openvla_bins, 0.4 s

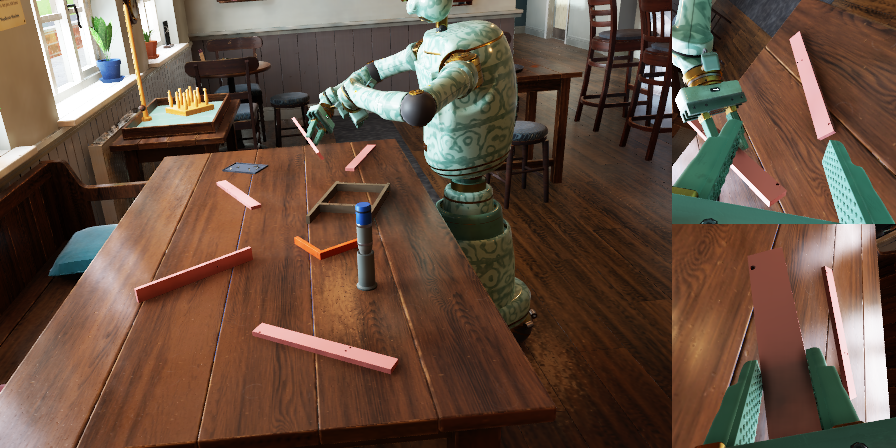R -86 -312 2192, -31 80 -51, -51 -60 -62, 34. L 58 -358 1984, 4 13 99, 53 84 -13, 62. Base. Camera 683, -6 -92 -39

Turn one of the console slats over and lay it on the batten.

138 123 108 145 63 192 55 128 128 128 128 128 128 144 128 128 128
